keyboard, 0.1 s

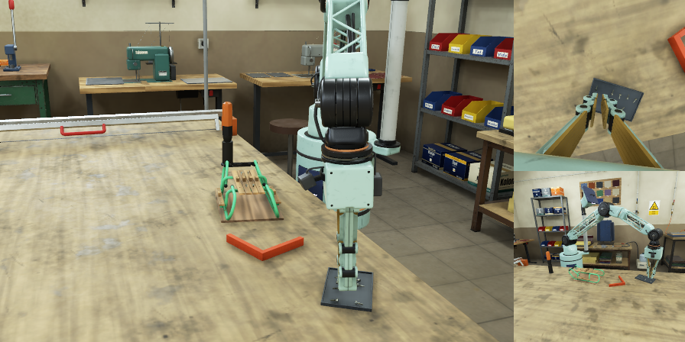R 179 494 909, 7 100 2, 7 -2 100, 11. Base. Camera 547, 0 30 95, 100 -1 0

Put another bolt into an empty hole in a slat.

> a1 f3 s2
